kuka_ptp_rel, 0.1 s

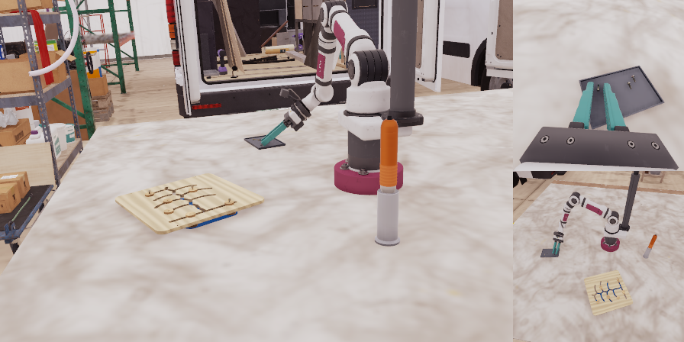R joints 91 61 95 63 61 15, 186 -452 18, 78 -13 -62, -17 -98 -1, 19. Camera 439 1155 443, -13 -94 -31, -99 15 -6

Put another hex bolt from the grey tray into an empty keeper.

PTP_REL {A1 -0.02, A2 0.40, A3 -0.25, A4 0.15, A5 -0.04, A6 -0.17}
GRIP(15.0)
